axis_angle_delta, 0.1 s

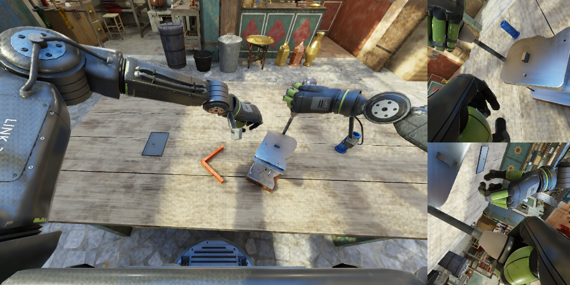R 535 -255 288, 94 8 -34, -11 99 -7, 0, tips 15 40 123, 21 47 124, 5 46 122, -12 47 122, -28 48 109. L 491 -121 181, 25 -6 -97, -28 95 -13, 5, tips 18 -33 107, 18 -61 108, 7 -44 74, -10 -40 66, -21 -39 59. Base. Head 0 50. Camera 99 -2 578, 64 0 -77, 0 -100 0

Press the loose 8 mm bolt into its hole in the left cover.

right position: 0.0 0.0 -0.1; rotation: -0.08 0.99 -0.07 0.4; thumb: 0.7 2.6 -1.1; index: -0.2 -2.2 -1.3; middle: 0.0 -0.2 -0.1; little: 0.1 0.0 0.0
left position: 0.0 0.0 0.0; gripper: 0.5; thumb: 0.0 -0.1 0.0; index: 0.0 0.0 0.0; middle: 0.0 0.0 0.0; ring: 0.0 0.0 -0.1; little: 0.0 0.0 0.0
base: 0.0 0.0 0.0
